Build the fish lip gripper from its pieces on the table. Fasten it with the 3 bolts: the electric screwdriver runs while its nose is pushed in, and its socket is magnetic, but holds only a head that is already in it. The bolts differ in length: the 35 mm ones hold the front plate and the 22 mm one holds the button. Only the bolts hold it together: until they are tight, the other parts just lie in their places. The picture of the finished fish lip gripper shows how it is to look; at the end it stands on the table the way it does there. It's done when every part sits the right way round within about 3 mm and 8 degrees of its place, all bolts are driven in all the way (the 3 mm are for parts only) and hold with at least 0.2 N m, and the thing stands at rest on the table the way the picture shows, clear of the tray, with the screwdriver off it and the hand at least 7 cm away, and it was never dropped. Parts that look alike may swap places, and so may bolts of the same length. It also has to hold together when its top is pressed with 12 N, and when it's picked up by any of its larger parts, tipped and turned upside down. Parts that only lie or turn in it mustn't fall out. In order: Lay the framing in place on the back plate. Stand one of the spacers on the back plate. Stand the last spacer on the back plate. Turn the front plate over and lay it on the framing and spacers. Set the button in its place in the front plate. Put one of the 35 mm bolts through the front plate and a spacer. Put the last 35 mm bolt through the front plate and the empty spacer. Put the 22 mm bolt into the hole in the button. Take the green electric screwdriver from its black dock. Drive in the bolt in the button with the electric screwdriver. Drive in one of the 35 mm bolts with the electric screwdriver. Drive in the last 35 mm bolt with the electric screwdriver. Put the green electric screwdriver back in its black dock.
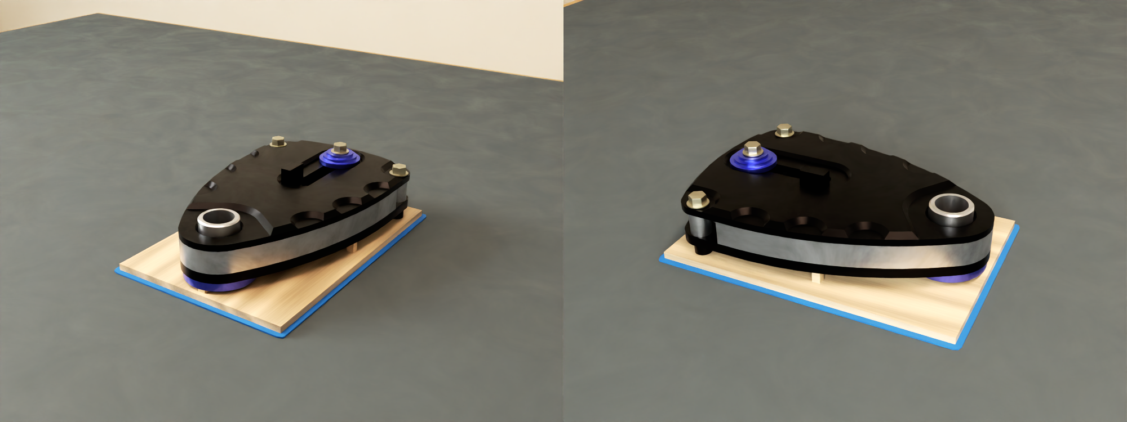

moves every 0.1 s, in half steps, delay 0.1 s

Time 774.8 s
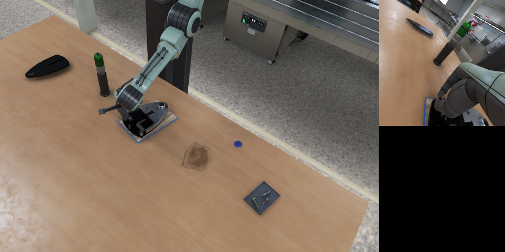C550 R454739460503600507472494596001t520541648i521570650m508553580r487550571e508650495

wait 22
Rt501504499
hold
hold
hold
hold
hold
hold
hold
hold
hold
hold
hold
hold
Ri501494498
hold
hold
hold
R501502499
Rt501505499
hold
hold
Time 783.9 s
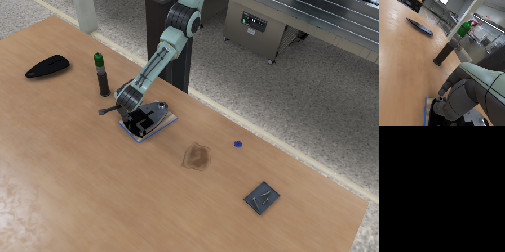C550 R454739460503600507472494596009t520536649i521576650m508551585r487549577e508650495

R500494500m500500503r500500502
R501484501m500501502
R501472501
R499462501m500501501
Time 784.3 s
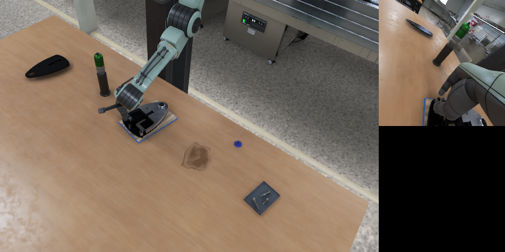C550 R454735459503600507472494596008t520536649i521576650m508551588r487549579e509651496

R499458501m499501501
R500462500
R500472500
R500484500
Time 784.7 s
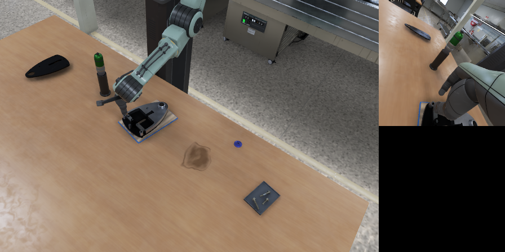C550 R454727459503600507472494596009t520536649i521576650m508552589r487549579e511652499

hold
hold
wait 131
Rt500496501i500505501m500500503
Rt499483503i501518503m500501518
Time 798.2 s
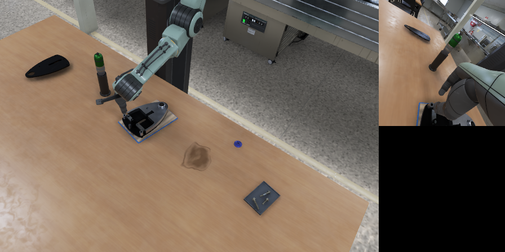C550 R454727460503600507472494596009t520536649i521577651m507552589r487549579e511652499

Rt500468502i504533502m499521545
Rt500462499i507534499m497560553
Rt501468496i507528496m501563537
Rt500482496i506516496m502547511
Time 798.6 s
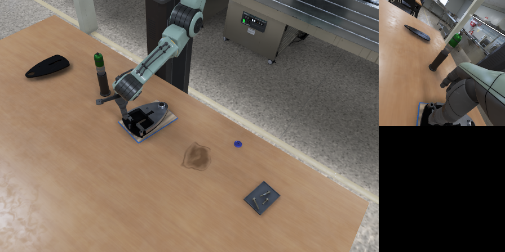C550 R454727460503600507472494596085t519499650i526614652m505592646r487549579e511652499

Rm502521500
Rm501509499
hold
hold
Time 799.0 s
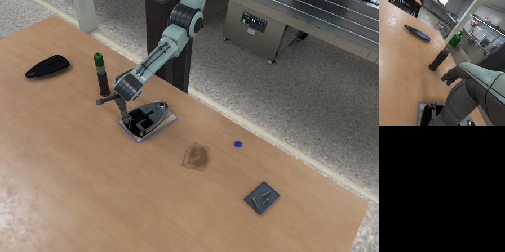C550 R454727460503600507472494596115t519487647i531625649m508625650r487549579e511652499

hold
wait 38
R500498500499496499500
R500498500496494496500
R497498500493488493500
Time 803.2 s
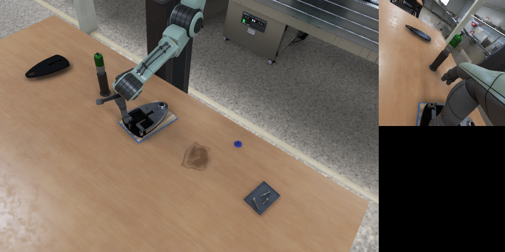C550 R454727459505600506470496595115t519487647i531625649m508626650r487549579e511653500

R493496501492480491500
R492496500489474489500
R492496500486472486500
R490496498485470487500
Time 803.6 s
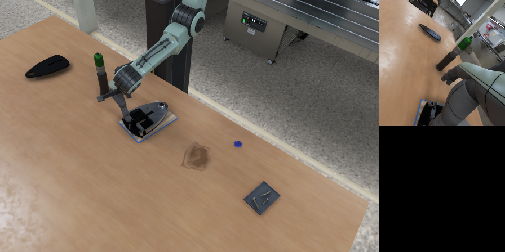C550 R453726459514599499453507588115t519487647i531625649m508626650r487549579e513655506

R490496498485470487500
R492496497487468487500
R490496496489468489500
R490498496492468489500
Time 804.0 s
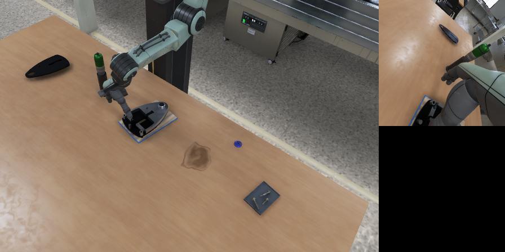C550 R451725458523597494437520575115t519487647i531625649m508626650r487549579e514657510

R492498497492466489500
R490498496493464490500
R490498496493464493500
R492496494493466493500
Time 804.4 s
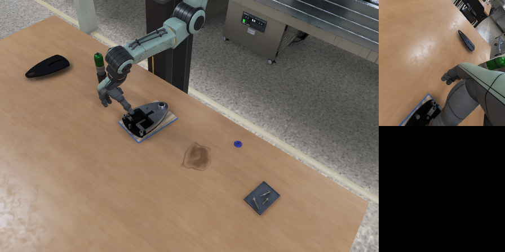C550 R449725457534594497420531551115t519487647i531625649m508626650r487549579e513658514

R492498494494466491500
R492498494496464493500
R492498494494464494500
R492498494496464496500
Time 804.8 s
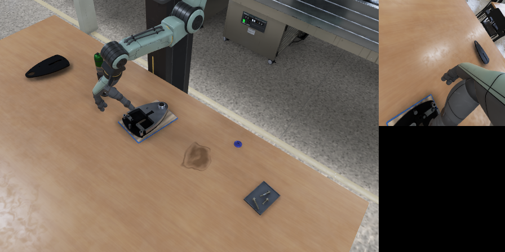C550 R447725456540592503411538526115t519487647i531625649m508626650r487549579e512658514

R492496494496464496500
R492496494496464496500
R493498496497464497500
R494500494497464497500
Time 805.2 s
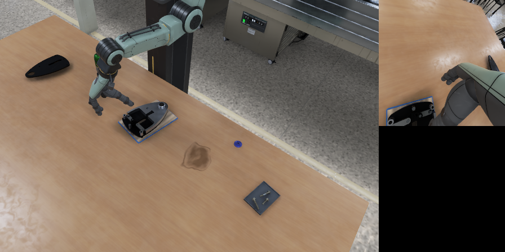C550 R445724454541591512409541499115t519487647i531625649m508626650r487549579e510657514

R494500494497464497500
R493500496497464497500
R494498494497464497500
R493498493499464499500
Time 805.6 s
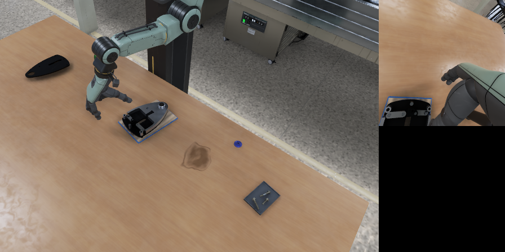C550 R443724453538590522414543473115t519487647i531625649m508626650r487549579e508657514

R493498493499462499500
R494500494499464496500
R494500494500466494500
R494500494502466490500
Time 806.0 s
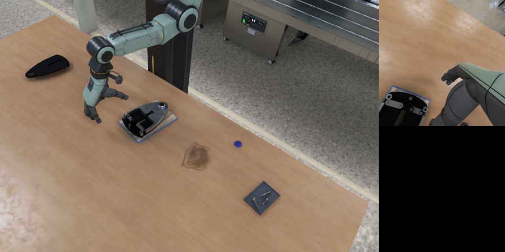C550 R441724452533589532426545450115t519487647i531625649m508626650r487549579e505655512

R494500494504468484500
R493502493507470482500
R493502493509472480500
R493502493509472477500
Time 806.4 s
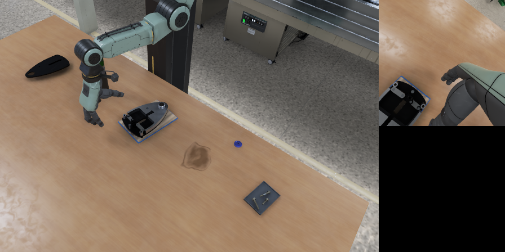C550 R440724451536582544447557437115t519487647i531625649m508626650r487549579e495649505

R492502494507470479500
R492502494507472482500
R494502494506474483500
R496500493502472484500
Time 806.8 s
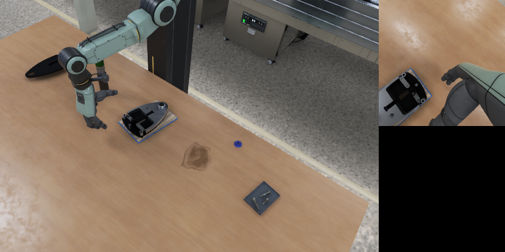C550 R439724450537573557472567432115t519487647i531625649m508626650r487549579e483638495

R497500494496470487500
R497500494492468489500
R496500496487468493500
R494498497483468494500
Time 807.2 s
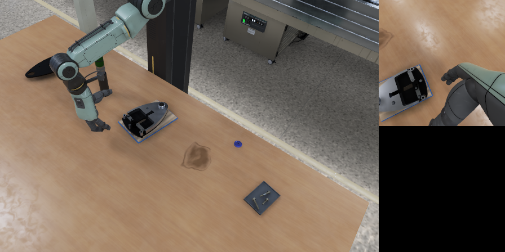C550 R438724449529573561495565424115t519487647i531625649m508626650r487549579e476629489

R496500499483468494500
R497500497483468494500
R497502497483468494500
R494500497484468496500
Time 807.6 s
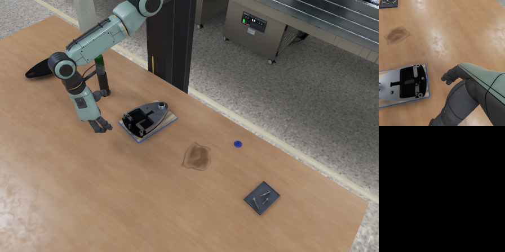C550 R437725448518580557518554418115t519487647i531625649m508626650r487549579e475627489

R494498497483470497500
R497500497480470497500
R499502501480468497500
R497500500482468498500
